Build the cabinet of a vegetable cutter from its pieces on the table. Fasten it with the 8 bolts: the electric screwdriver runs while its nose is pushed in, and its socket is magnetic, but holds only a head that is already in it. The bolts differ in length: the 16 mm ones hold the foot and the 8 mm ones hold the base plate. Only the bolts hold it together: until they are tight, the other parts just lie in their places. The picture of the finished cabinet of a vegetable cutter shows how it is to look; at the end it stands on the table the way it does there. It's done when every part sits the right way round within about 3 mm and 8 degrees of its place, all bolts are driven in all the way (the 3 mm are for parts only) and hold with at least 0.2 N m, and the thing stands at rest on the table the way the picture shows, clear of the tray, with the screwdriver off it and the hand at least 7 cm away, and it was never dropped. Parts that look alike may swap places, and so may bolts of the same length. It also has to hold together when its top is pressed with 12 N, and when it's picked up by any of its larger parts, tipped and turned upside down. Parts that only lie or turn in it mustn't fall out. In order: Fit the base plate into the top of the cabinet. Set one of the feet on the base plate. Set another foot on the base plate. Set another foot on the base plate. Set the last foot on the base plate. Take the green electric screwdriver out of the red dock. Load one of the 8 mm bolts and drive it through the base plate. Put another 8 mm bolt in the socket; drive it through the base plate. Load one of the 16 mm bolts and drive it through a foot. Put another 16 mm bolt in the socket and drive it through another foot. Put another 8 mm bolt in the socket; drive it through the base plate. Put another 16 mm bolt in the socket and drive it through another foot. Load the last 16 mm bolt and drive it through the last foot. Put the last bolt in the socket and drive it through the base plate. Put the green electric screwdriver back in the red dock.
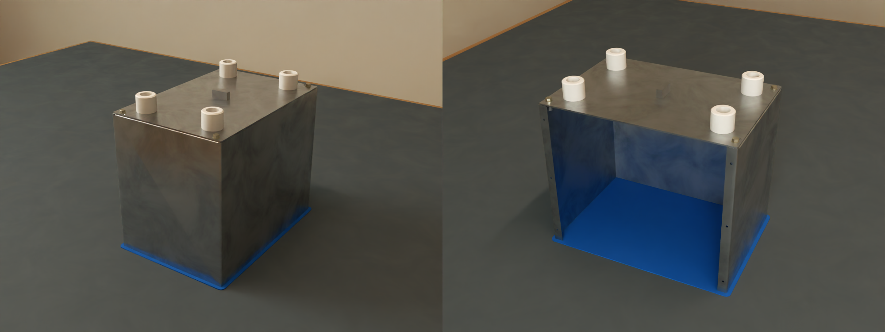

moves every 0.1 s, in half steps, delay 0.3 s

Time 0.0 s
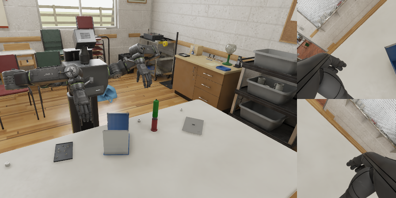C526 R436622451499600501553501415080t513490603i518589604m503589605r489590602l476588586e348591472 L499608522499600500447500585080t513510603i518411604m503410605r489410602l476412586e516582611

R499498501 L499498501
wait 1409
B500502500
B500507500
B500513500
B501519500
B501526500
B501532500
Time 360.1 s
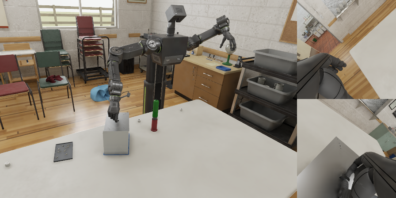C526 R465658493500600501501501400002t514529591i515550591m506538553r492536547l482535543e452583583 L651566611500600500447500585080t513510603i518411604m503410605r489410602l476412586e668540700

Rm500499504r500500503l500500503
Rm500499504r500500502l500500501
Rr500500503l501499503
hold
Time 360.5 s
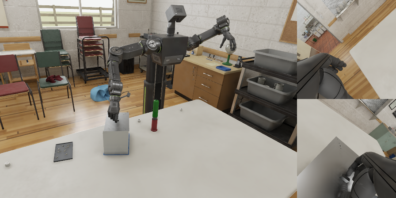C526 R465658493500600501501501400008t514525591i515554591m506537558r492534552l482533547e452583583 L651566611500600500447500585080t513510603i518411604m503410605r489410602l476412586e668540700

R500494503
R501488501
R501478501
R501470501
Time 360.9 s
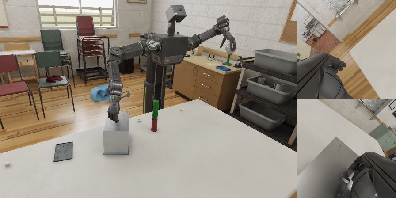C526 R465658492500600501501501400008t514525591i515554592m506536562r492534555l482533549e452583583 L651566611500600500447500585080t513510603i518411604m503410605r489410602l476412586e668540700

R501466504
R501472504
R501480504
R500488503
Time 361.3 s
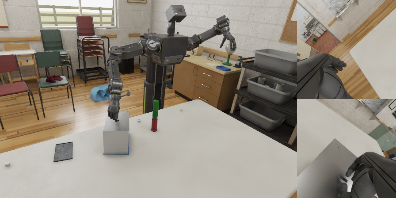C526 R465656492500600501501501400008t514525591i515554592m506536562r492534556l483532550e452582584 L651566611500600500447500585080t513510603i518411604m503410605r489410602l476412586e668540700

hold
hold
hold
hold
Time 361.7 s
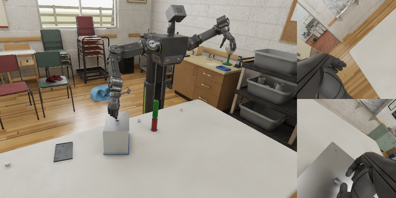C526 R465652493500600501501501400008t514525591i515554592m506536562r492534556l483532550e451580584 L651566611500600500447500585080t513510603i518411604m503410605r489410602l476412586e668540700

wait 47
R500500503
R503504503500498500500
R503510503500494500500
R504520501500488500500
R504526501500488500500
R503526500
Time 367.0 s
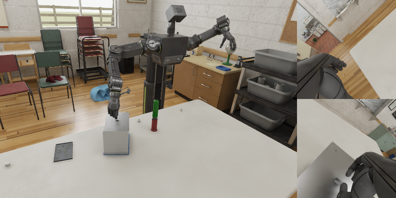C526 R465652492500600501502501400008t514525591i515554592m506536562r492534556l483532550e451580584 L651566611500600500447500585080t513510603i518411604m503410605r489410602l476412586e668540700

R503522500500494500500
R501516501
R500510503
R500506503
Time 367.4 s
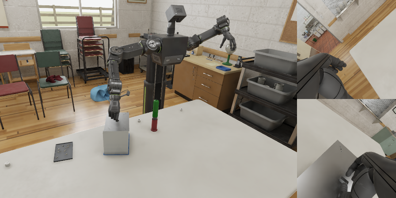C526 R466656492500600501508501400008t514525591i515554592m506536562r492534556l483532550e452582583 L651566611500600500447500585080t513510603i518411604m503410605r489410602l476412586e668540700

hold
hold
hold
hold
hold
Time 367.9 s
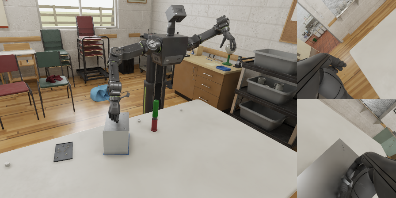C526 R466658492500600501509501400007t514525591i515554591m506536562r492534556l482532550e453584583 L651566611500600500447500585080t513510603i518411604m503410605r489410602l476412586e668540700

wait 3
Rt500501500i500499501
R500502503t500504500i500495501
hold
R500504503t500504500i500495500
R500502503i500495500
Rt500502500
Rt500502500i500501501
R501504504t500504500
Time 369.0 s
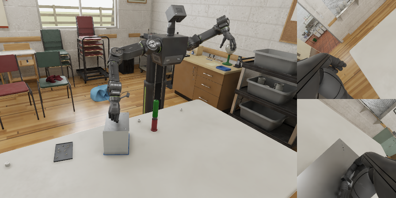C526 R466658492500600501509501400002t514528591i515549591m506536562r492534556l483532550e453584583 L651566611500600500447500585080t513510603i518411604m503410605r489410602l476412586e668540700

R501504504t500501499i500498499
Rt501506496i501492496m500500499r500500498l500500498
Rt502511493i503486492m500500497
R500504503500500500500t502514491i503484490r500500497
Ri503485491m500500497l501500498
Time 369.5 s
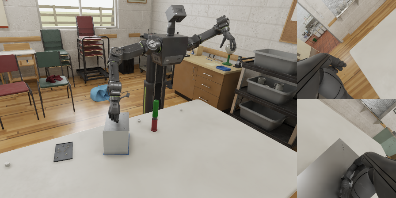C526 R466658492500600501509501400000t514532591i515548591m506536562r492534556l483532550e453584583 L651566611500600500447500585080t513510603i518411604m503410605r489410602l476412586e668540700

R501504504t502515491m500500497r500500498
Rr500500498l501500498
Rm500500497r500500498l500500498
Rr500500498l500500498
